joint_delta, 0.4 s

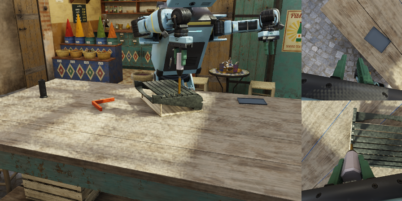R joints 123 26 -81 56 88 -102 97, 649 -246 261, 0 0 -100, -92 -40 0, 34. L joints 128 72 -87 115 88 -89 43, 486 371 254, 26 0 -96, 0 -100 0, 26. Torso joints 398. Base. Camera 1850 -704 498, -92 24 -32, 25 97 -1

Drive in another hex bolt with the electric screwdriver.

R497501500501500503500466 L500499500499500500500500 B500500500
